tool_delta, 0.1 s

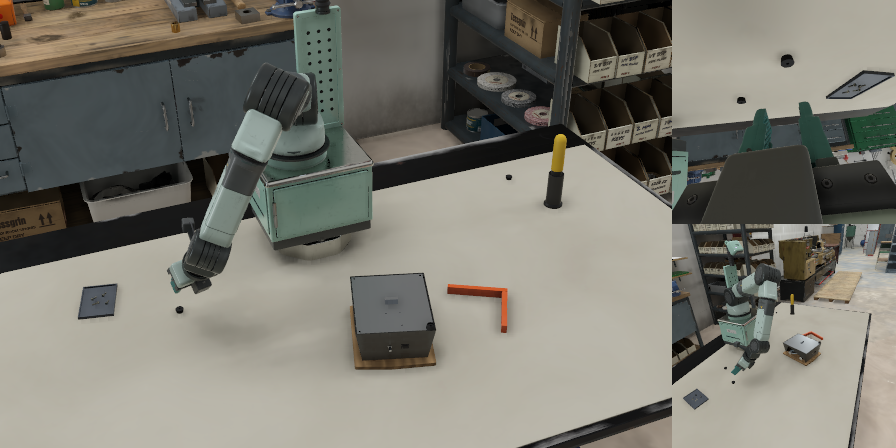R -361 1106 1504, -38 73 56, -83 0 -56, 32. Camera 1198, -2 54 84, 100 3 0

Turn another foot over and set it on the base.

R505509543499496498500
